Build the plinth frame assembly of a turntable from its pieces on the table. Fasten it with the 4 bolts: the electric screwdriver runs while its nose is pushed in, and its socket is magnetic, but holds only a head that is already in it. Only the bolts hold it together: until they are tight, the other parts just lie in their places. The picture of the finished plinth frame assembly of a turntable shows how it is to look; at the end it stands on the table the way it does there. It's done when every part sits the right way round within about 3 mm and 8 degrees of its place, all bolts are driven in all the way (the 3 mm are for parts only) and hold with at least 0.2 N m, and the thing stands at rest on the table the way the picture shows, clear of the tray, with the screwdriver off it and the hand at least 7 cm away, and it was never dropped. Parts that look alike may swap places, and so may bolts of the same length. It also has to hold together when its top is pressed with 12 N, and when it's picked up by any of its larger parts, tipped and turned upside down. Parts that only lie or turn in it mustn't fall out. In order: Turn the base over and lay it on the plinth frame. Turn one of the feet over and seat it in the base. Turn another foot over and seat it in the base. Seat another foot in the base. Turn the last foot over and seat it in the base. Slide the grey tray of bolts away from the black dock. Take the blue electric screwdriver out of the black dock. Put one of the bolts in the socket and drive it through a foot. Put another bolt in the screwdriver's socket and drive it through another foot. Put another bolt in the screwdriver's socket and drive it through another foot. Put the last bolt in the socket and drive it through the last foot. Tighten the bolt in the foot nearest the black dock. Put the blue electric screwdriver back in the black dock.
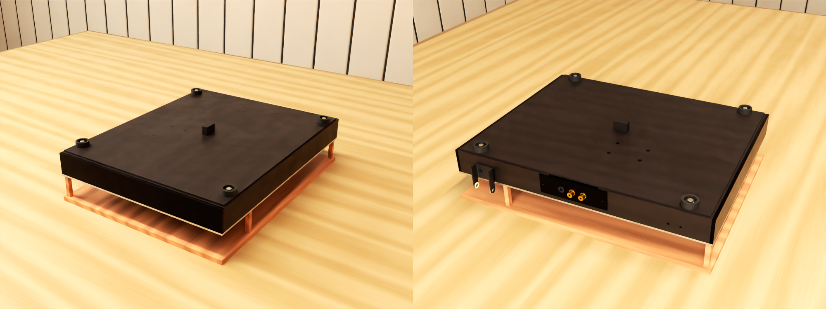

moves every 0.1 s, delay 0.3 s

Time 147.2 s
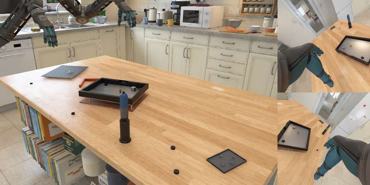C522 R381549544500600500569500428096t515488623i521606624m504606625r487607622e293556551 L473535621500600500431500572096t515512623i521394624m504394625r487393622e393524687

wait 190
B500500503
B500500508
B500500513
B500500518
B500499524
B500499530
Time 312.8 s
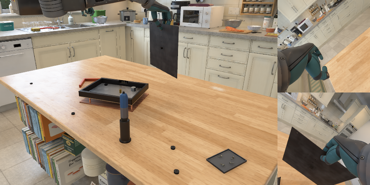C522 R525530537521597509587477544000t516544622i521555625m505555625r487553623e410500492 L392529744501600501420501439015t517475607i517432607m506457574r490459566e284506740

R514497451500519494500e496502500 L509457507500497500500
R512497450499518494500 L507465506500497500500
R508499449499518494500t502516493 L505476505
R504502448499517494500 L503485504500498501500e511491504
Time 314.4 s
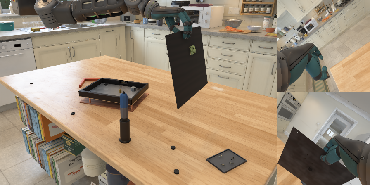C522 R536528455545585473577448463000t516544622i521555625m505555625r487553623e407509494 L399497749500600500426500433015t517475607i517432607m506457574r490459566e309502747

R497501473497508497500
R497501483498505498500
R498501492
hold
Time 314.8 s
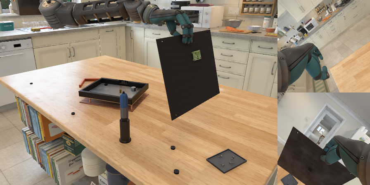C522 R533529434543580459564441451000t516544622i521555625m505555625r487553623e411510496 L399497749500600500426500433015t517475607i517432607m506457574r490459566e309502747

hold
R500499500
hold
hold
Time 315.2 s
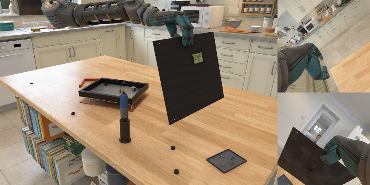C522 R532529429542579455561439450000t516544622i521555625m505555625r487553623e413510497 L399497749500600500426500433015t517475607i517432607m506457574r490459566e309502747

hold
hold
hold
hold
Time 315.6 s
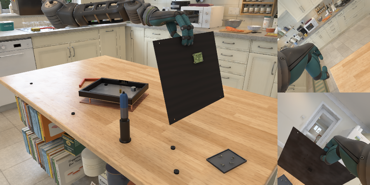C522 R532529429542579455561439450000t516544622i521555625m504555625r487553623e413510497 L399497749500600500426500433015t517475607i517432607m506457574r490459566e309502747

hold
hold
hold
hold
Rt501516493
hold
hold
hold
hold
hold
hold
hold
hold
hold
hold
hold
hold
hold
hold
Rm499498499
hold
hold
hold
hold
hold
hold
hold
hold
hold
hold
hold
hold
hold
hold
hold
hold
hold
hold
hold
hold
hold
hold
hold
hold
hold
hold
hold
hold
hold
hold
hold
hold
hold
Rt500516493
hold
hold
Rt501516493
hold
Rm501498499
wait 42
R502500498
R505500495500499500500t502516493
R508499493500498500500
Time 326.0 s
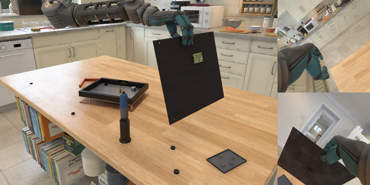C522 R532529429542579455561439450000t516544622i521555625m504555625r487553623e413510497 L399497749500600500426500433015t517475607i517432607m506457574r490459566e309502747

R509498492
R507499492500498499500
R504499494t501516493
hold
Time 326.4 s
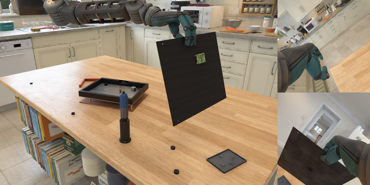C522 R534529427543579456562439451000t516544622i521555625m504555625r487553623e415507497 L399497749500600500426500433015t517475607i517432607m506457574r490459566e309502747

hold
hold
hold
hold
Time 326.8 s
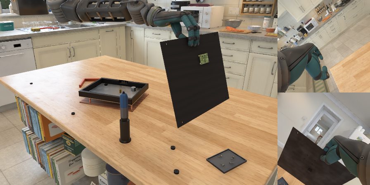C522 R536529425544579457562439451000t516544622i521555625m504555625r487553623e418504498 L399497749500600500426500433015t517475607i517432607m506457574r490459566e309502747

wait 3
R500501499 L500501500
R500505499 L500506500
R500512500e500509499 L500512500e499511500
R500519500e499518498 L500519500e501520501
R500525500e499526498 L500524499e502527501
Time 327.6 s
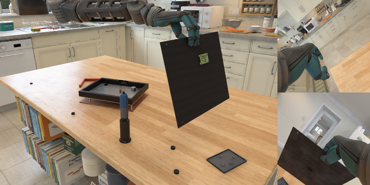C522 R536529425544579457562439451000t516544622i521555625m504555625r487553623e418504498 L399497749500600500426500433015t517475607i517432607m506457574r490459566e309502747

R501527500e500529499 L500527500e501529501
R501531500e500533499 L500532500e501533501
R500535500e499537498 L500535500e501536502
R500537499m500499500e499540497 L500537499e501538503
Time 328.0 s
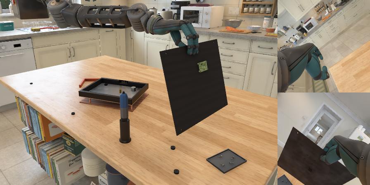C522 R536536425544579457562439451000t516544622i521555625m504555625r487553623e418510498 L399504749500600500426500433015t517475607i517432607m506457574r490459566e308509746

R501537499e498541495 L500537500e501538504
R501535500e498541493 L500536500e501537506
R501533499m500498499e496541491 L500534500e502535508
R502529499e496539489 L499530500e502532510
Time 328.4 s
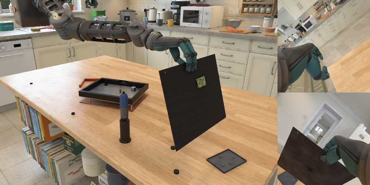C522 R536550425544579457562438451000t516544622i521555625m504555625r487553623e419523499 L399518749500600500426500433015t517475607i517432607m506457574r490459566e308523745

R502524499e496535488 L500525500e503527511
R502519499e495530487 L500519500e503522512
R502513499e495524487 L500513500e503515512
Re496516488 L499506500e502508511
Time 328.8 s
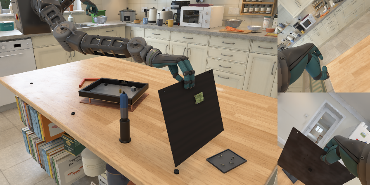C522 R535562425545578457562438452000t516544622i521555625m504555625r487553623e419536501 L399530749500600500426500433015t517475607i517432607m506457574r490459566e308536744

Re497509490 Le502504508
hold
hold
hold
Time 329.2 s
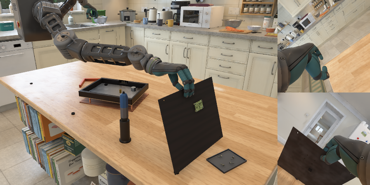C522 R536570425544579457562438451000t516544622i521555625m504555625r487553623e419543499 L399538749500600500426500433015t517475607i517432607m506457574r490459566e308543745

hold
hold
hold
hold
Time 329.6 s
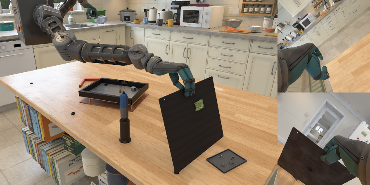C522 R536569425544579457562438451000t516544622i521555625m504555625r487553623e418544498 L399537749500600500426500433015t517475607i517432607m506457574r490459566e308543746

hold
hold
hold
hold
hold
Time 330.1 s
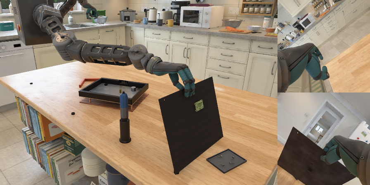C522 R536570425544579457562439451000t516544622i521555625m504555625r487553623e418544498 L399537749500600500426500433015t517475607i517432607m506457574r490459566e308543746

hold
hold
hold
hold
hold
hold
hold
Rm500498499
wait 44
Rt500516493
hold
hold
hold
hold
hold
hold
hold
Rt501516493
hold
hold
hold
hold
hold
hold
hold
Rm500497499
hold
hold
hold
hold
hold
hold
hold
hold
hold
hold
hold
hold
hold
hold
hold
hold
hold
hold
hold
hold
hold
hold
hold
hold
hold
hold
hold
hold
hold
hold
hold
hold
hold
hold
hold
hold
hold
Rm500497498
hold
hold
hold
hold
hold
hold
hold
hold
hold
hold
hold
hold
hold
hold
hold
hold
hold
hold
hold
hold
hold
hold
hold
hold
hold
hold
R500501500
R500503500
R500506500
R500508500
R500509500
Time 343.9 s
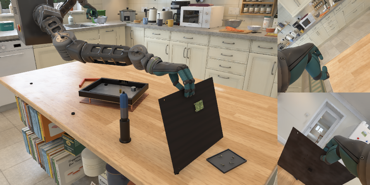C522 R536570425544579457562439451000t516544622i521555625m504555625r487553623e418544498 L399538749500600500426500433015t517475607i517432607m506457574r490459566e308543746

R500509500
R499508501
R497507502
R496505504
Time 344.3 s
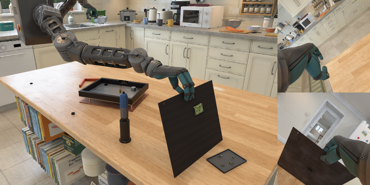C522 R536573425544579457562439451000t516544622i521555625m504555625r487553623e419545498 L399538749500600500426500433015t517475607i517432607m506457574r490459566e308543746

R495505506
R494504507
R493503508
R492502509r500498500
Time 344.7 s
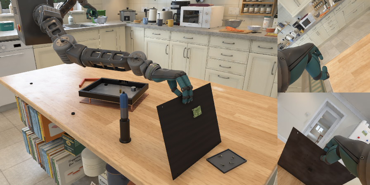C522 R535576426544579457562439451000t516544622i521555625m504555625r487553623e417548499 L399538749500600500426500433015t517475607i517432607m506457574r490459566e308543746

R491502511500501501500
R491501513500503500500r500499500
R492500515500506500500
R495500518500510500500r500500499e497515508
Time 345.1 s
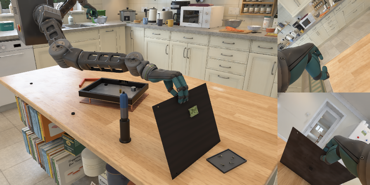C522 R532577430544579457562438451000t516544622i521555625m504555625r487553623e413553498 L399538749500600500426500433015t517475607i517432607m506457574r490459566e308543746

R498499521500513500500r500499499
R501499523500515500500m501497499r501498499 L501500500
R502499526500517500500r501497499
R504500528500518501500
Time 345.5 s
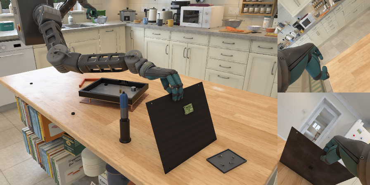C522 R529577435540579453558439446000t516544622i521555625m504555625r487554624e409559500 L399538749500600500426500433015t517475607i517432607m506457574r490459566e308543746

R506500528500519501500m500498499
R508500527500518500500
R508499527500516500500
R505500527500513500500
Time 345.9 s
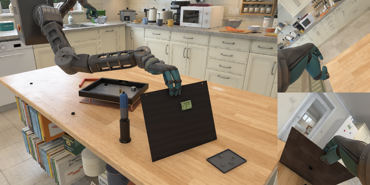C522 R529577447527579445542439433000t516544622i521555625m505555625r487554623e414563506 L399538749500600500426500433015t517475607i517432607m506457574r490459566e308543746

R502500528500508500500
R499501528500504501500
R497500527e499506504
R496500526
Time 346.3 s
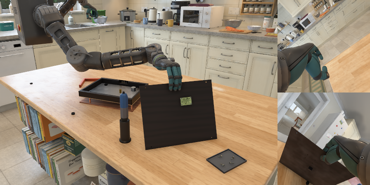C522 R531577457515579440527439426000t516544622i521555625m505555625r487554623e425563514 L399537749500600500426500433015t517475607i517432607m506457574r490459566e308543746

R496500526500500500500
R496500527
R495500527
R495500526
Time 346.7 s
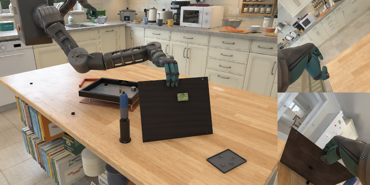C522 R530577468513579440526439425000t516544622i521555625m505555625r487554623e426565517 L399538749500600500426500433015t517475607i517432607m506457574r490459566e309543746

R495500526
R495500526500500500500
R494501526500499500500
R492500526500497500500e492506500
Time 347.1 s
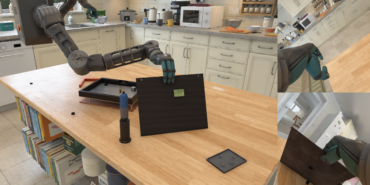C522 R528577479513579440526439425000t516544622i521555625m505555625r487554623e424569519 L399538749500600500426500433015t517475607i517432607m506457574r490459566e309543746

R489499526500495500500
R487499525500494500500
R486500524500493500500
R487500522500493500500
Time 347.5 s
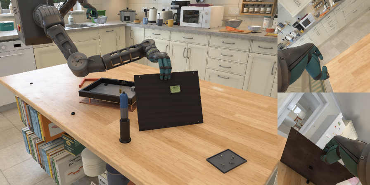C522 R525577490515579440528438426000t516544622i521555625m505555625r487554623e422572521 L399537749500600500426500433015t517475607i517432607m506457574r490459566e309543746

R488500520500493500500
R491499514500495500500
R495499507500497500500
R499498499
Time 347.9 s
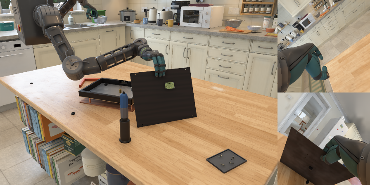C522 R520577499521578442534438429000t516544622i521555625m505555625r487554623e416575519 L399538749500600500426500433015t517475607i517432607m506457574r490459566e308543746

R503496493e501495494
R504493489t502516493
R505489487
R504485488
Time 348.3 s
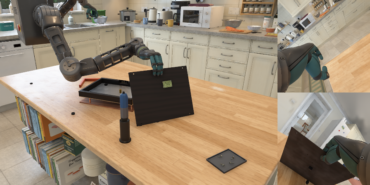C522 R518577502524578443538438431000t516544622i521555625m505555625r487554623e413577518 L399538749500600500426500433015t517475607i517432607m506457574r490459566e308543746

R504481489500499500500
R504480491
R503483494500500500500
R502489496
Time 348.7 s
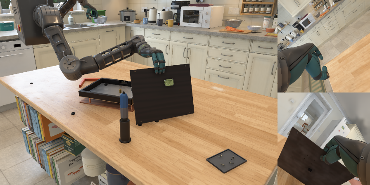C522 R520572497523579443538438431000t516544622i521555625m505555625r487554623e414574516 L399538749500600500426500433015t517475607i517432607m506457574r490459566e308543746

hold
hold
hold
hold
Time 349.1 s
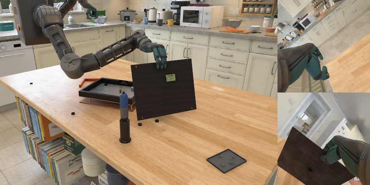C522 R521566495524579443538439431000t516544622i521555625m505555625r487554623e416572515 L399538749500600500426500433015t517475607i517432607m506457574r490459566e308543746

hold
hold
hold
hold
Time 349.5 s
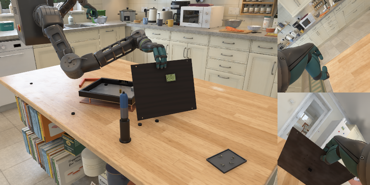C522 R521566495524579443538438431000t516544622i521555625m505555625r487554623e416572515 L399538749500600500426500433015t517475607i517432607m506457574r490459566e308543746

hold
hold
hold
hold
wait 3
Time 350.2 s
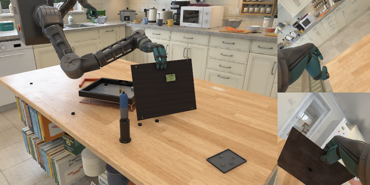C522 R521566495524579443538438431000t516544622i521555625m505555625r487554623e416572515 L399538749500600500426500433015t517475607i517432607m506457574r490459566e308543746

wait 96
R501499500t502519490i499484493m500496498r500496499
R503497497499499500500t503525486i499481491m500494497
R505494493498498499500
R508490487497497498500i500480491r501499499
R512487482496497496500t504524487i503480491r500502500
R516483477494496495500t503524487r500502500e501488489
R518481474493495495500r500497499
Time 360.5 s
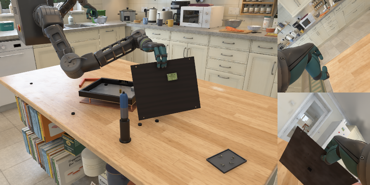C522 R522565494525578442539438432000t516545622i517556625m504554625r487552623e416571514 L399537749500600500426500433015t517475607i517432607m506457574r490459566e308543746

R518479472492494495500r501495498
R517481471492494495500i500479490
R516484470492494494500r500498499
R515484469493494494500
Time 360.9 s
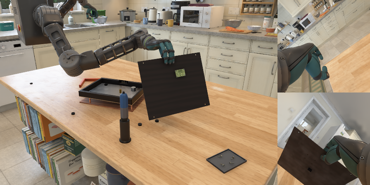C522 R529558483533571438539430440000t516546622i519556625m504555625r487553623e417567511 L399538749500600500426500433015t517475607i517432607m506457574r490459566e308543746

R515485469493494495500e499488490
R514485468493494495500r501497499
R511486465492494494500
R508488463493494494500
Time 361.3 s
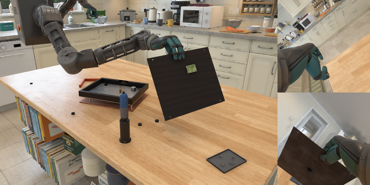C522 R536551471543562434538421451000t518545622i522556625m505555625r487553623e417563507 L399538749500600500426500433015t517475607i517432607m506457574r490459566e308543746

R505490463493495495500e497490492
R504491464493495495500t500524487
R503491462493495495500i497478489
R503493460493495495500
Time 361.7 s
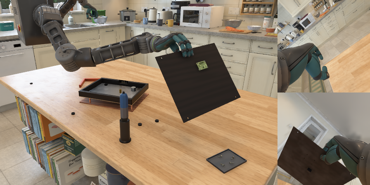C522 R541545456553551433535414462000t518545622i522556625m505555625r487553623e416559504 L399538749500600500426500433015t517475607i517432607m506457574r490459566e309543746

R503493461493495495500
R503494463494495495500e509483497
R502494467494495495500
R501495471495496496500
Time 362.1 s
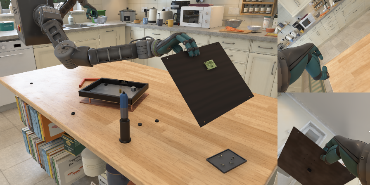C522 R542542443560542432532410472000t518545622i522556625m505555625r487553623e417555502 L399538749500600500426500433015t517475607i517432607m506457574r490459566e309543746

R500497479497497497500
R500497486498498498500t500524487
hold
R500499498
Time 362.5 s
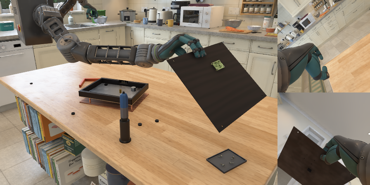C522 R543539428567533433528406482000t518545622i522556625m505555625r487553623e421547501 L399538749500600500426500433015t517475607i517432607m506457574r490459566e308543746

hold
hold
Rt499524487
hold
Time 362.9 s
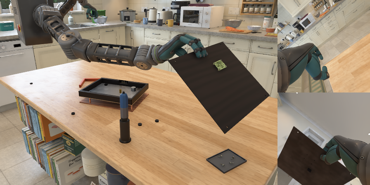C522 R544539425568531434528405484000t517545622i522556625m505555625r487553623e423543500 L399538749500600500426500433015t517475607i517432607m506457574r490459566e309543746

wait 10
Ri498477488
hold
hold
Ri500478489r500498499
Ri500478489
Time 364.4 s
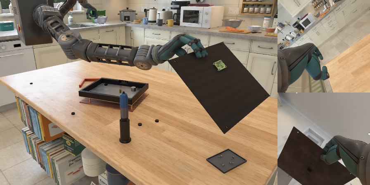C522 R544539425568531434528405484000t517545622i521556625m504555625r487553623e423543500 L399538749500600500426500433015t517475607i517432607m506457574r490459566e309543746

hold
hold
Rt500523488
hold
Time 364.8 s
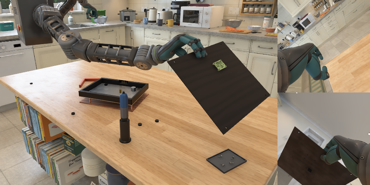C522 R544539425568531434528405484000t516545622i519556625m504555625r487553623e423543500 L399538749500600500426500433015t517475607i517432607m506457574r490459566e309543746

hold
hold
hold
hold
hold
hold
Rt499523488
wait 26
R500501500 L500501500
R500505500e501505501 L500505500e500505500
R500511500e501512501 L500512500e500511500
R500518500e501519500 L500518500e500519500
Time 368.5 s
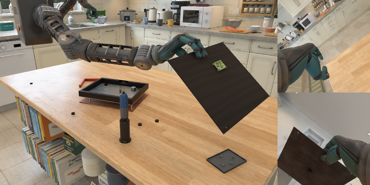C522 R544539425568531434528405484000t516545622i520556625m504555625r487554623e423543500 L399538749500600500426500433015t517475607i517432607m506457574r490459566e309543746

R500523500e500524500 L500523500e501524500
R500527500e500528500 L500528500e501529500
R500531500e500533499 L500532500e500533501
R500534500e500536499 L500535500e500535501
